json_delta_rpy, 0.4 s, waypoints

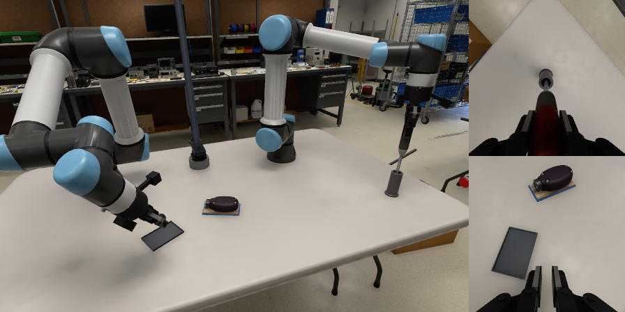R 555 -199 137, -38 41 -83, 74 67 0, 12. L 516 664 267, 1 0 -100, 70 -71 1, 30. Camera 1144 -149 581, -87 25 -43, 29 95 -4

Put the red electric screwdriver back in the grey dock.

{"right": {"position": {"x": 0.0, "y": 0.1, "z": 0.1}, "rotation": {"roll": -0.1, "pitch": 0.0, "yaw": 0.0}}, "left": {"position": {"x": 0.1, "y": -1.1, "z": -53.2}, "rotation": {"roll": 0.1, "pitch": 0.0, "yaw": 0.0}, "grip": 0.24}}
